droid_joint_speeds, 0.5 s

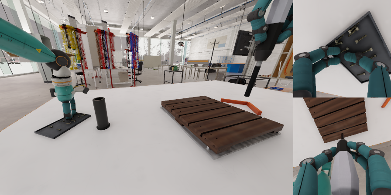R joints 107 91 -61 110 -70 102 -42, 438 -315 287, 0 0 -100, -1 -100 0, 19, tips 0 -18 143, 12 18 146, -12 18 145. L joints 107 58 -109 75 -79 60 -116, 594 298 3, 4 9 -100, -89 -45 -7, 7, tips 0 13 129, 12 -12 131, -12 -10 130. Torso joints 419. Base. Head -4 20. Camera 194 -7 231, 94 -7 -34, -8 -100 0

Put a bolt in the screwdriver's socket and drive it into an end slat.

[0.00, 0.00, 0.00, 0.00, 0.00, 0.00, 0.00, 0.97, 0.000, 0.000, 0.000, 0.000, 0.000, 0.000, 0.000, 0.000, 0.000, 0.01, 0.00, 0.00, 0.01, 0.00, 0.01, 0.00, 1.00, 0.000, -0.013, -0.002, 0.000, 0.012, 0.000, 0.000, 0.014, -0.001, 0.000, 0.000, 0.000, 0.000, 0.00, 0.00]
